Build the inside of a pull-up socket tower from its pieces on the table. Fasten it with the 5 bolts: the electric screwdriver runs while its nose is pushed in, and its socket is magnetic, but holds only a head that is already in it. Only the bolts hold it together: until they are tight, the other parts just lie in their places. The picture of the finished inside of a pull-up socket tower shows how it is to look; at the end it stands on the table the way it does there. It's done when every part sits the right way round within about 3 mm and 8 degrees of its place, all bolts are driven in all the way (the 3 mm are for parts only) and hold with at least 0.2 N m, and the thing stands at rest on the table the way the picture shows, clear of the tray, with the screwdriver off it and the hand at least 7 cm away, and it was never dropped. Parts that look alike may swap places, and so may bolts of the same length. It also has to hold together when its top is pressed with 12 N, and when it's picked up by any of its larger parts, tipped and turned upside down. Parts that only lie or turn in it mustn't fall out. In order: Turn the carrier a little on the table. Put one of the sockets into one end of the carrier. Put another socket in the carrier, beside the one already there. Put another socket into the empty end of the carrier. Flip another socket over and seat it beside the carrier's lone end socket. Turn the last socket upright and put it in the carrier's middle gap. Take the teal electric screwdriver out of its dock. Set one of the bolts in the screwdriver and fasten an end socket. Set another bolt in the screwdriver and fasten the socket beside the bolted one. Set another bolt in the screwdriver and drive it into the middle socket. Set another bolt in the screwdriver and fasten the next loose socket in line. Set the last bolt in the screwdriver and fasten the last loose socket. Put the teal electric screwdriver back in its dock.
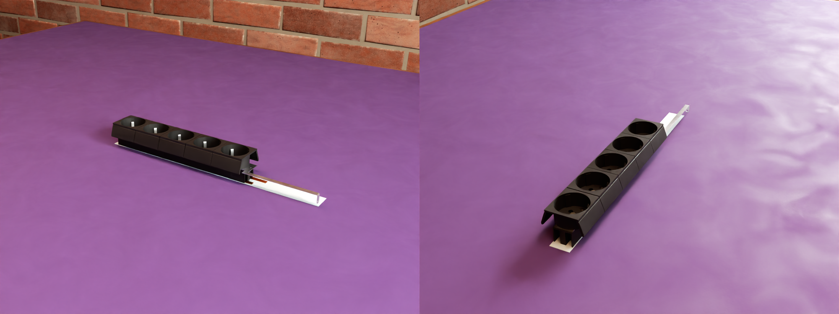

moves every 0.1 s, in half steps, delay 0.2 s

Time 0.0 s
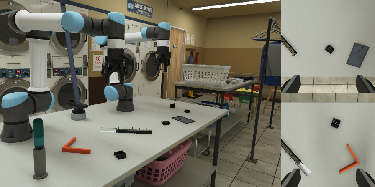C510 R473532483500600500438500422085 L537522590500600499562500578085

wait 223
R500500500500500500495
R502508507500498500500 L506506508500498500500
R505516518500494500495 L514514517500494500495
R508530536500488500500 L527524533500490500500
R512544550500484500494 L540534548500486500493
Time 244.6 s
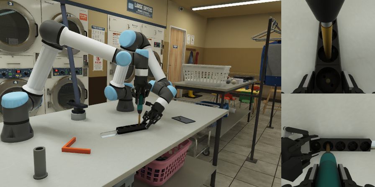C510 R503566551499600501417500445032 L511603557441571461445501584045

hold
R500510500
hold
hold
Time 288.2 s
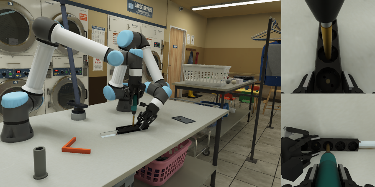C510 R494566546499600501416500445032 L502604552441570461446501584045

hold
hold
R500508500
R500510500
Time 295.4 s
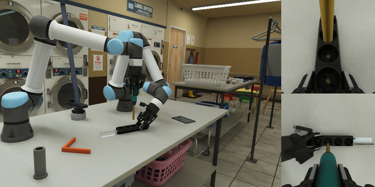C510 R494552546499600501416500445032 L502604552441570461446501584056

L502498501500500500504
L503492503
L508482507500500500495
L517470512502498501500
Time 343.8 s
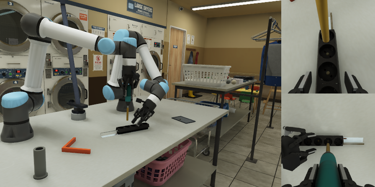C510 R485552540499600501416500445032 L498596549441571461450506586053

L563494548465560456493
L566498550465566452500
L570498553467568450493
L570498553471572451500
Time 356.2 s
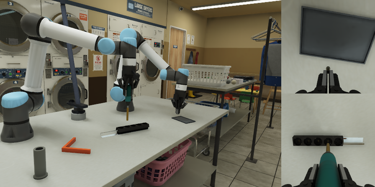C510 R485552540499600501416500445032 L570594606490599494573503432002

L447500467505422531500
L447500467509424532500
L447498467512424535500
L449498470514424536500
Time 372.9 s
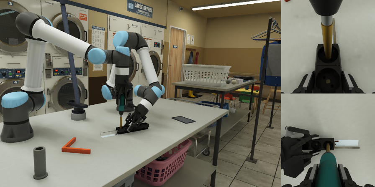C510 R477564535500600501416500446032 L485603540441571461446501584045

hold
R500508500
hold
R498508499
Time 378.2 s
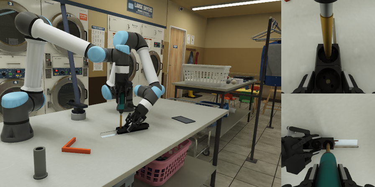C510 R477560535500600501416500446032 L485603540441571461446501584045

R500472500
hold
hold
hold
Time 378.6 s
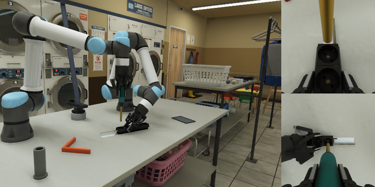C510 R476552535500600501416500446032 L485603540441571461446501584045

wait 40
R500494500 L500500500500500500514
R500484500 L500500500500500500513
R501470498 L502498501500500500514
R499452496 L503492503
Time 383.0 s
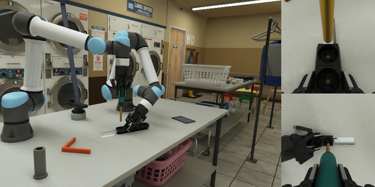C510 R476552535500600501416500446032 L485603540441571461446501584048

R493444488500504500500 L507482504
R483448472500510500500 L514468508
R471462451500516500500 L526458516
R460478431500522500500 L539450524
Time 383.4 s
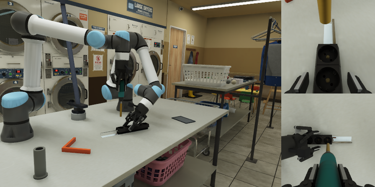C510 R476543533500600501416500446032 L486602541441571461446501584062

R452490416500526500500 L549446530
R450494411499528502500 L558446536
R448494409499530502500 L565446541
R449496407498530501500 L570446544
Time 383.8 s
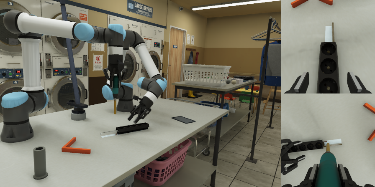C510 R468538519501600501408501460032 L494591546441570461446501584062

R447496406498530501500 L568450544
R448496409498530501500 L559456539
R448496409498530499500 L547466531
R448496409498530501500 L533476521
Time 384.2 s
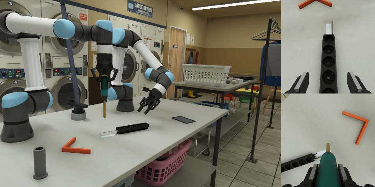C510 R457537499500600501402501482032 L508580555441570460445502584062

R447494406499530502500 L519488512
R448496405499530502500 L509494505
R449496407498528501500 L502500501
R449496407498530501500
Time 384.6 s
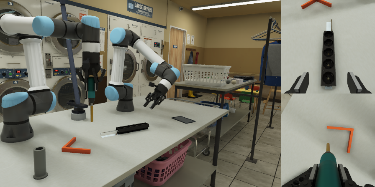C510 R445537479501600501400501505032 L516574560441571461446501584062

R448494409498530501500
R448496409499530502500
R449496407500528500500
R448498405498530501500
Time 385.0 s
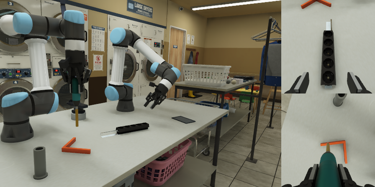C510 R434536459501600501404501527032 L516574560441571461446501584062

R449496405498530501500
R451496408498528501500
R455502415499526502500
R464508433499522502500
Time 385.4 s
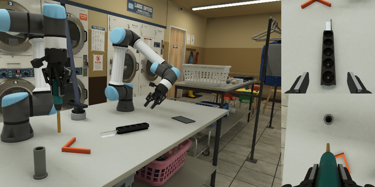C510 R423535438501600500412501547032 L516574560441571461446501584062

R475512453498516499500
R485512473498508499500
R495510488
hold
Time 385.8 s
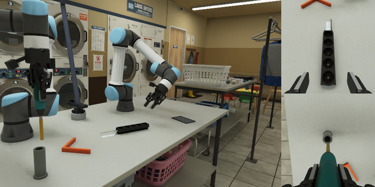C510 R415537423501600500421501561032 L516574560441571461446501584062

hold
hold
R500498500500502500500
hold
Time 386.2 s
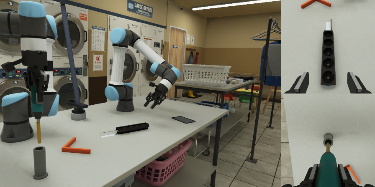C510 R414539422501600500422501562032 L516574560441571461446501584062

hold
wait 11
R500502500
R500510500
R501526498
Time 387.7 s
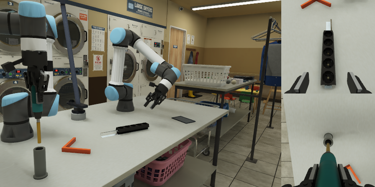C510 R414539422501600500422501563032 L516574560441571461446501584062

R501544498
R500562500
R500570500
R500570500
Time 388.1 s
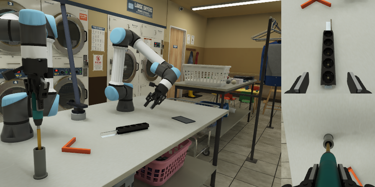C510 R414546421501600500422500563032 L516574560441571461446501584062

R500566500
R500554500
R498540499
R498528499
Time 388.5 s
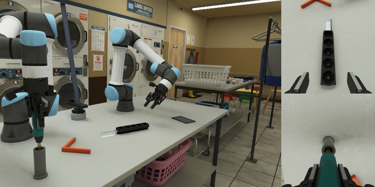C510 R414562421501600500422500563032 L516574560441571461446501584062

R499520502
R499514502
R500510500
R500506500500500500523
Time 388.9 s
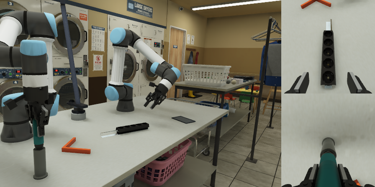C510 R414568421501600500422501563032 L516574560441571461446501584062

hold
hold
hold
hold
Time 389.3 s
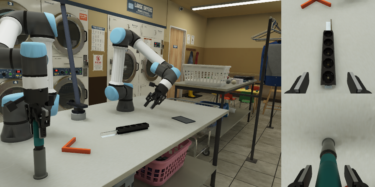C510 R414569421501600500422501563055 L516574560441571461446501584062

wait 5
R500488500
R500474500
R502452501
R502434501
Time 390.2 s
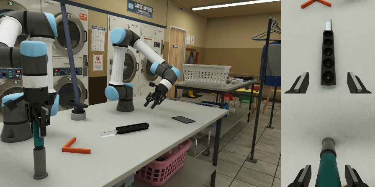C510 R414567421501600500422501563055 L516574560441571461446501584062

R500422500
R500422500
R500438500
R500460500
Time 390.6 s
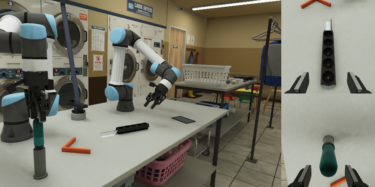C510 R414553422501600499422501563055 L516574560441571461446501584062

R498482499
hold
hold
hold
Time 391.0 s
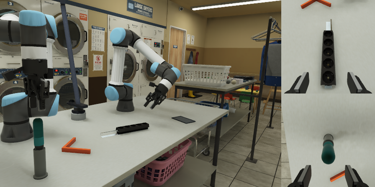C510 R414545422501600500422501563055 L516574560441571461446501584062

hold
hold
hold
hold
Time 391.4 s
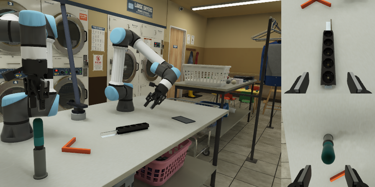C510 R414545422501600500422501563055 L516574560441571461446501584062

hold
hold
hold
hold
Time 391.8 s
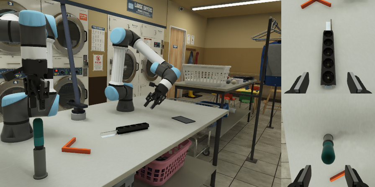C510 R414545422501600500422501563055 L516574560441571461446501584062

done
